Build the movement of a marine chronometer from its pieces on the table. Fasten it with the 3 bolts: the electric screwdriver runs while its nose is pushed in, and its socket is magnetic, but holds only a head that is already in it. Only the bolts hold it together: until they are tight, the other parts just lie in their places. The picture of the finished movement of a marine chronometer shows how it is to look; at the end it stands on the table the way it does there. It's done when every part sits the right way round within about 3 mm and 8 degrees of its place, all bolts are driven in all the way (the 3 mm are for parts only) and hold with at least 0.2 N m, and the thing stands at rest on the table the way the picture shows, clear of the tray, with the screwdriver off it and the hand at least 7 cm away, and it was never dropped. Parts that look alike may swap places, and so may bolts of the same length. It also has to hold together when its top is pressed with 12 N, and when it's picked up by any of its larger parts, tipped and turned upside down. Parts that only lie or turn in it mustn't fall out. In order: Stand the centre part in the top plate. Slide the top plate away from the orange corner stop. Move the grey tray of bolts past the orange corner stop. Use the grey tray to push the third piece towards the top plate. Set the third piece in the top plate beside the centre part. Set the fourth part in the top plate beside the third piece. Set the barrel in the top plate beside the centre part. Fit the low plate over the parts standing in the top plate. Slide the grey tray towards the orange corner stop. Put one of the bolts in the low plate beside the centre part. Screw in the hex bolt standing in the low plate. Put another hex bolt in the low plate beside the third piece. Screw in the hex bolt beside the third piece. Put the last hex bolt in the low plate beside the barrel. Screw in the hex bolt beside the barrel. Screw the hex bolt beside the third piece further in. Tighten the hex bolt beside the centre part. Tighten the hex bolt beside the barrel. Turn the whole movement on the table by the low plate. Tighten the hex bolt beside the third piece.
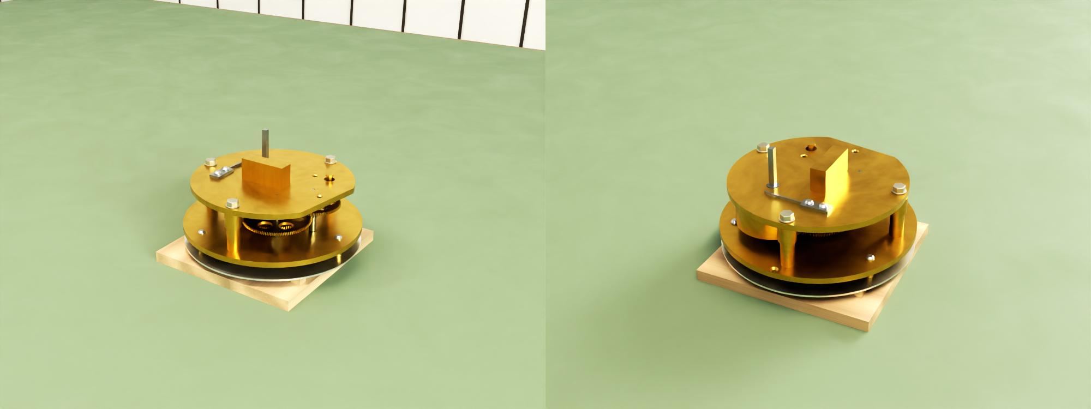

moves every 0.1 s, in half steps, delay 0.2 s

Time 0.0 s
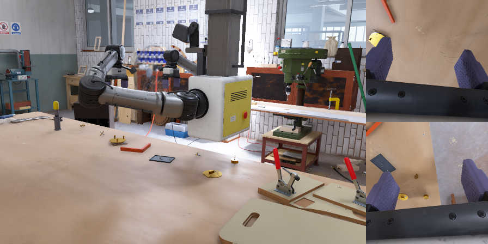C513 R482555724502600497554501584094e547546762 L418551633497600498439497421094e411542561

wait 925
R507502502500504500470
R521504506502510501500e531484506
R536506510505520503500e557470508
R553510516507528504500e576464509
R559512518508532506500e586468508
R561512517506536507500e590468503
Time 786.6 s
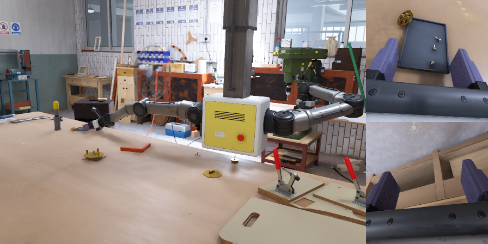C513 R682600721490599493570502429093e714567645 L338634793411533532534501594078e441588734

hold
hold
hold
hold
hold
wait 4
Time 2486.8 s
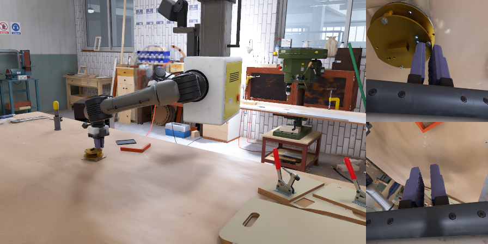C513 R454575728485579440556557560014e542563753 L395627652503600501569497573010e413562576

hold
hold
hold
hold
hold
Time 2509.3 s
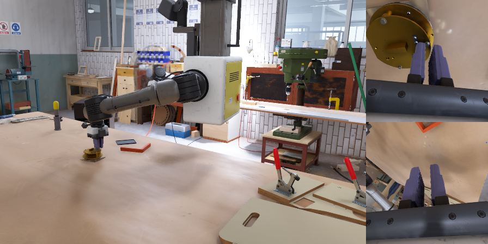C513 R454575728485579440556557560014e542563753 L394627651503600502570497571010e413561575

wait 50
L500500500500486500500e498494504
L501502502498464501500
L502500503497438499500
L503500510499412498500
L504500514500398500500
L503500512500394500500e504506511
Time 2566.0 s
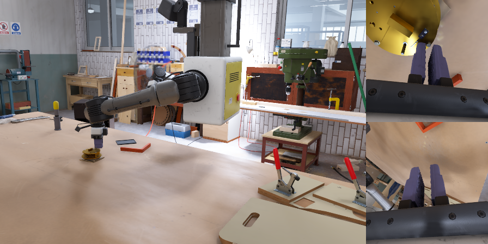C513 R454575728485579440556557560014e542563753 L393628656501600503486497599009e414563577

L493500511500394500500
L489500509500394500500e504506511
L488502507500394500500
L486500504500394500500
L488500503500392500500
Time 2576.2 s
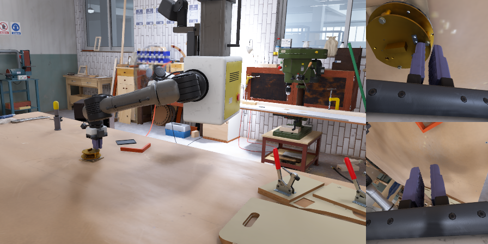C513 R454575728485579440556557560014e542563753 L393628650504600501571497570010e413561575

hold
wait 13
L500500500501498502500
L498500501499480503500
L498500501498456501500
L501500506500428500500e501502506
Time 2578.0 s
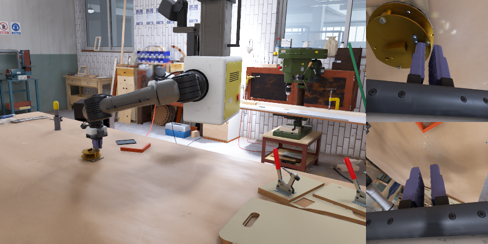C513 R454575728485579440556557560014e542563753 L393628650503600501570497571010e413561574

L504500511501406502500
L504500514500394500500
L504500514500392500500
L499500514500390500500e506506513
L496500512500390500500
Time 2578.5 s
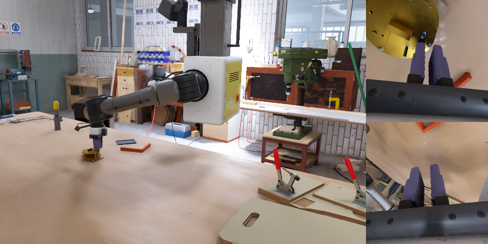C513 R454575728485579440556557560014e542563753 L393628654501600503500497600010e414562576

L493500511500390500500
L493502511500392500500
L489502509500392500500e506504513
L487500506500390500500
L485498502500390500500
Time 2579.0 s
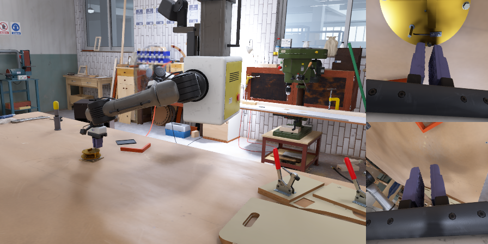C513 R454575728485579440556557560014e542563753 L389628658498600502416497554010e415565580

L487500501500392500500
L486500499500392500500e502504503
L486500497500394500500
L489500493500410500500
L493500492500434500500
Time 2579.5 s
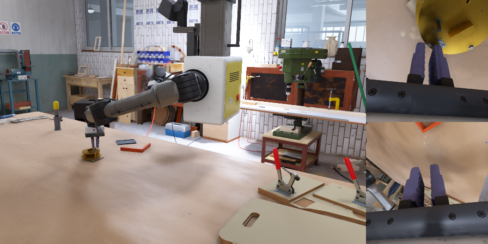C513 R454575728485579440556557560014e542563753 L383628657497600500405497468010e416566582

L498502497500464500500
L500502500500486500500
L500504500
L498504501
hold
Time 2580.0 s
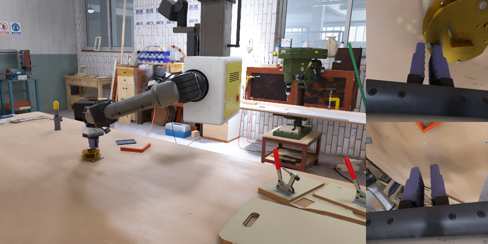C513 R454575728485579440556557560014e542563753 L381628655497600499434497425010e417568581

L500502500500502500497
hold
hold
hold
L500502500500500500497
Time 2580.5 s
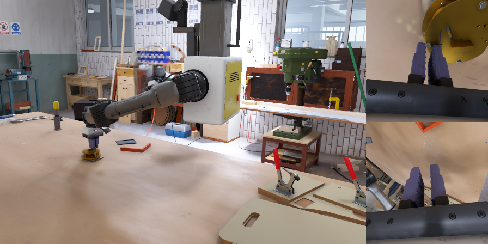C513 R454575728485579440556557560014e542563753 L381628655497600498433497426005e417568581

hold
L500502500500502500500
L501502502500520500507
L505502504500544500500
L508500505501572502500e498490501
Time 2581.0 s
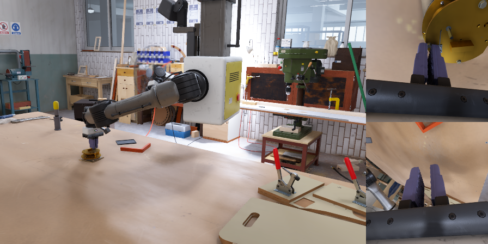C513 R454575728485579440556557560014e542563753 L381628655497600498432497427005e417568581

L512500504501596502500
L514500503500606500500
L514500501499610498500
L513500499499610498500e492490495
L511500496500610500500
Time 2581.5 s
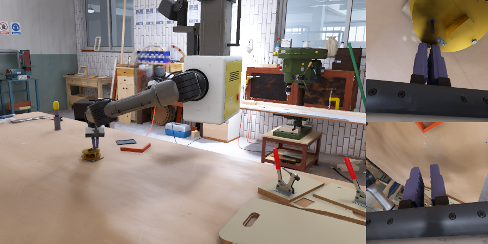C513 R454575728485579440556557560014e542563753 L385628658497600501400497495005e416566582

L512500493500608500500
L510500489500608500500
L507500489500608500500e496488489
L505500485500610500500
L502502485500610500500
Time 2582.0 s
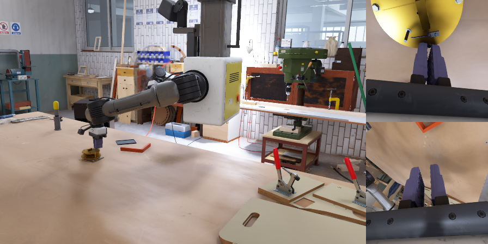C513 R454575728485579440556557560014e542564753 L391629657499600503442497582005e415565579

L500502484500608500500
L496502486500608500500e493488488
L493502485500606500500
L493502488501590502500
L493502492501566502514
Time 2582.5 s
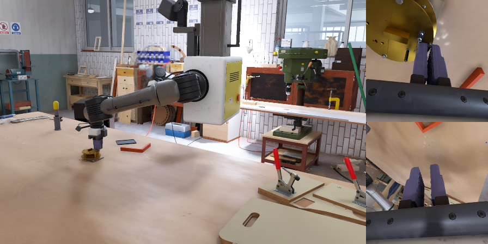C513 R454575728485579440556557560014e542563753 L393629652502600502537497593005e413562576

L493502497500538500505
hold
hold
L492502495498498501497
L495502496498498501497
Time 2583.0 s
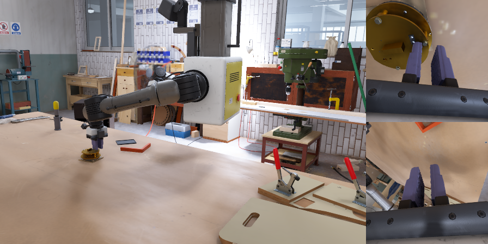C513 R454575728485579440556557560014e542563753 L393628650503600501572497569018e413561574

hold
L500500500
L499496498
hold
hold
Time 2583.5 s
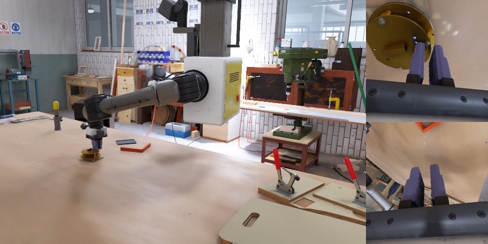C513 R454575728485579440556557560014e542563753 L393628650502600501572498570012e413561574

hold
L497498499500500500503
L497498499500500500503
L500498500500500500503
L499498498500500500497
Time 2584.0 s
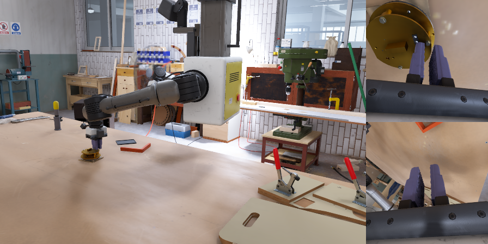C513 R454575728485579440556557560014e542563753 L393628650503600501572498570012e413561574

hold
hold
hold
L501500502
hold
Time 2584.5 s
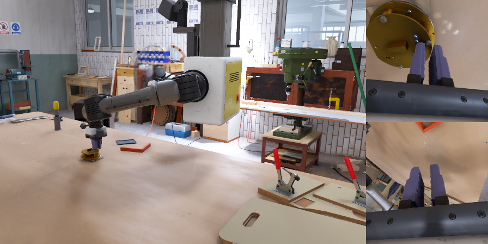C513 R454575728485579440556557560014e542563753 L392628649503600501571497570011e413561574

hold
L500500500500500500503
hold
hold
hold
L500502500500500500497
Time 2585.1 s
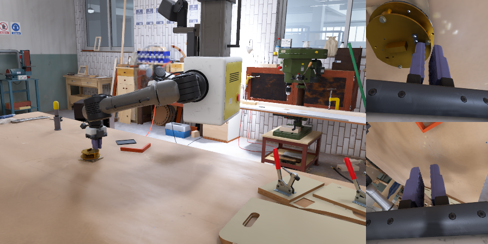C513 R454575728485579440556557560014e542563753 L393628650503600501572497570011e413561574

hold
hold
hold
hold
hold
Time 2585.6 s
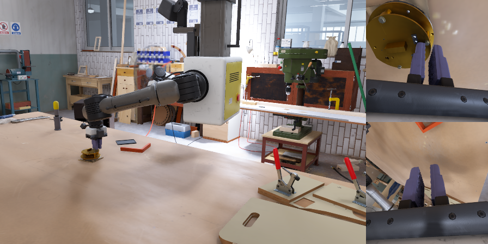C513 R454575728485579440556557560014e542563753 L393628650503600501572497570009e413561574

hold
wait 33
L498498501500490500500
L498498501500470500500
L499500505500442500500e502498503
L502500511500416500500
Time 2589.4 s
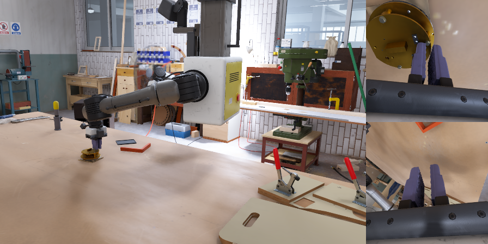C513 R454575728485579440556557560014e542563753 L392628650503600501570497572009e413561574

L503500512501400502500
L503500512500392500500
L501500513500390500500e506506513
L497500514500392500500
L494500513500392500500
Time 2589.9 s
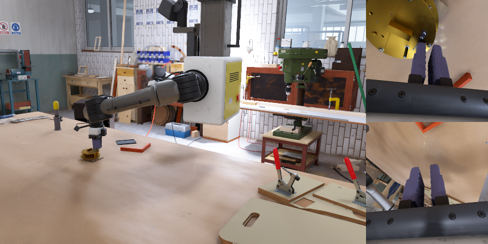C513 R454575728485579440556557560014e542563753 L392628653501600503511497599009e414562576

L493500511500392500500
L489500509500392500500e506504513
L486502508500390500500
L484500505500390500500
L488500503500392500500
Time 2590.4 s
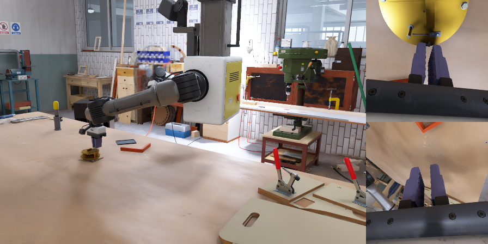C513 R454575728485579440556557560014e542563753 L388628658498600503417497555009e415564580

L487500498500392500500e503504505
L486500497500392500500
L488498496500400500500
L491500493500422500500
L494502494498450501500
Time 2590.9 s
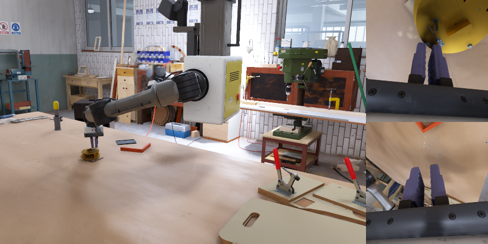C513 R454575728485579440556557560014e542563753 L382628656497600500409497460009e416566582

L498502497500476500500
L500504500
L500504500500500500500
L501504502
hold
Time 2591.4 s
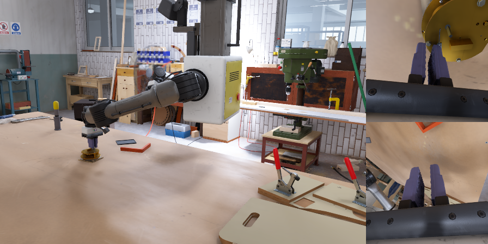C513 R454575728485579440556557560014e542563753 L380628654497600499433497426009e417568581

L501502502500500500497
hold
hold
L501502502500500500507
L499502498500500500497
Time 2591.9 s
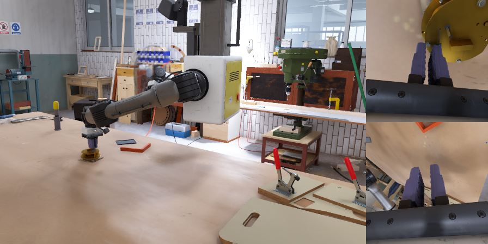C513 R454575728485579440556557560014e542563753 L380628654497600498432496426009e417568582

hold
L500502500500510500500
L503500501500532500507e496492500
L500500500500496500500
L498500497500478500507
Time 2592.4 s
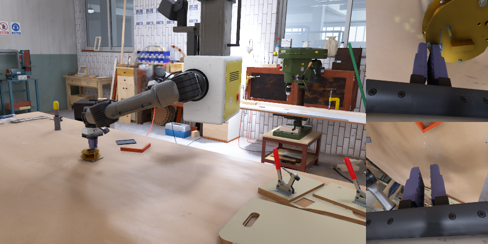C513 R454575728485579440556557560014e542563753 L381628655497600498431497428005e417568582

L499500498
hold
hold
hold
hold
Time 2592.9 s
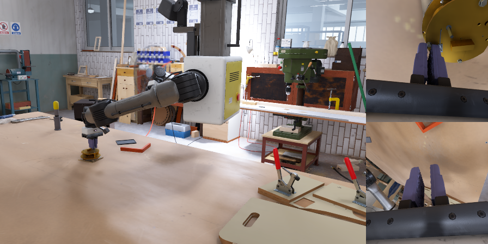C513 R454575728485579440556557560014e542563753 L381628655497600498432497427005e417567582

hold
hold
hold
hold
hold
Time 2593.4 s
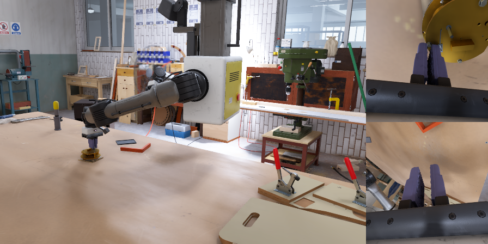C513 R454575728485579440556557560014e542563753 L381628655497600498432497427005e417567582

hold
hold
L502500499500512500500
L504502502500534500500
L507502503500560500500
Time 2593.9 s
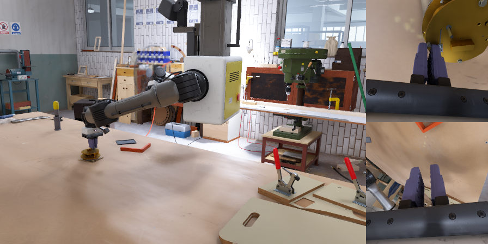C513 R454575728485579440556557560014e542563753 L381628655497600498432497427005e417567582

L511502503500586500500
L513502502500602500500
L513502499500608500500
L512502497500610500500
L513502494500610500500e496490493
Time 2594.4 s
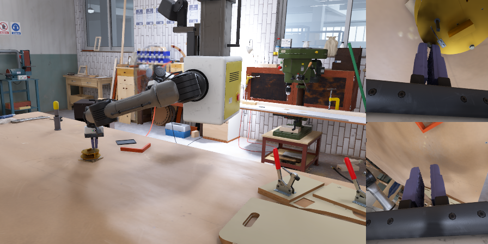C513 R454575728485579440556557560014e542563753 L383628657496600500402497479005e417567582

L511502491498608501500
L510502489498608501500
L507502489500608500500
L506502487500608500500e491488485
L503502486500608500500
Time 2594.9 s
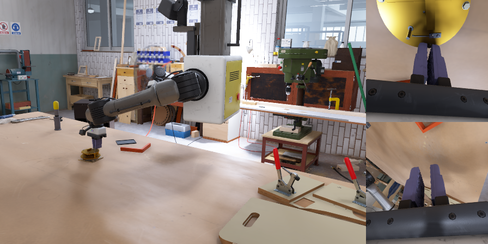C513 R454575728485579440556557560014e542563753 L388629658498600503423497563005e416565579

L501502486500610500500
L498500485500608500500
L492500484500610500500
L488500488500598500500e495488491
L489500493501576502500
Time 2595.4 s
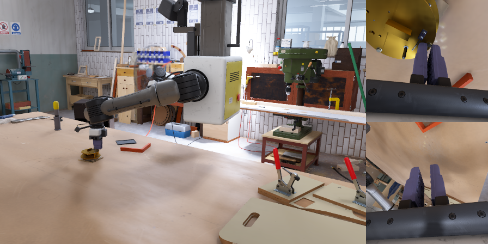C513 R454575728485579440556557560014e542563753 L393629653502600503521497598005e414563575

L493500497501548502514
L497500499500522500508
hold
hold
hold
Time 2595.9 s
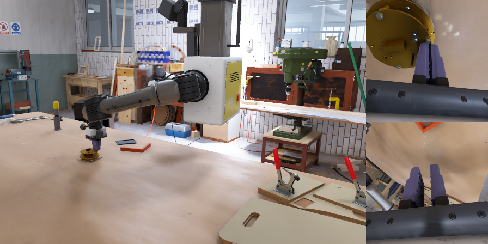C513 R454575728485579440556557560014e542563753 L392629649503600501572497569004e413561574

L497500499
L497498499
L497496499
L497494499
hold
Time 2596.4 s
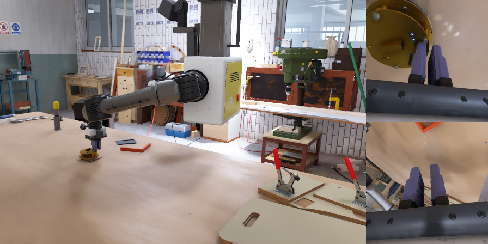C513 R454575728485579440556557560014e542563753 L392629649503600501572497569008e413561574

hold
hold
hold
hold
hold
